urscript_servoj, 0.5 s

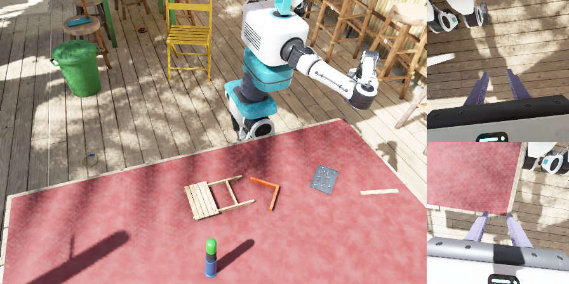R joints 77 74 -79 124 86 -90 51, 363 -315 160, 1 0 -100, 2 100 0, 51. L joints 59 64 -56 124 82 -102 56, 371 279 169, 0 0 -100, 0 100 0, 49. Torso joints 374. Base. Camera -747 -1258 1186, 25 65 -72, 94 -35 1
servoj([1.3404, 1.2886, -1.3812, 2.1683, 1.4981, -1.5739, 0.8918]) # right
rq_move(154) # right
servoj([1.0344, 1.1103, -0.9841, 2.1611, 1.4308, -1.7741, 0.9715]) # left
rq_move(157) # left
set_torso([0.374])
set_base([0.000, 0.000, 0.0000])

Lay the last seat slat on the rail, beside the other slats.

servoj([1.2498, 1.5524, -1.3853, 2.0714, 1.5029, -1.4533, 0.6024]) # right
servoj([1.0344, 1.1096, -0.9844, 2.1602, 1.4303, -1.7746, 0.9712]) # left
